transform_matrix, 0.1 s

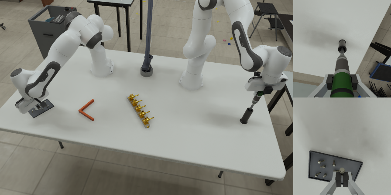R 552 -606 60, 1 8 -100, 94 -34 -2, 3. L 354 714 259, 0 0 -100, -26 97 0, 31. Camera 1295 226 1075, -69 -12 -72, -19 98 2
right matrix: 0.336 0.942 0.007 0.552 0.939 -0.335 0.080 -0.606 0.078 -0.020 -0.997 0.060; gripper: 0.003
left matrix: -0.966 -0.258 0.000 0.354 -0.258 0.966 -0.005 0.714 0.001 -0.005 -1.000 0.259; gripper: 0.031

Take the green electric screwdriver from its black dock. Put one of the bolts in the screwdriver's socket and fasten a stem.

right matrix: 0.295 0.956 0.000 0.548 0.932 -0.288 0.221 -0.558 0.211 -0.065 -0.975 0.074; gripper: 0.000
left matrix: -0.966 -0.259 -0.001 0.355 -0.259 0.966 -0.004 0.711 0.002 -0.003 -1.000 0.315; gripper: 0.000
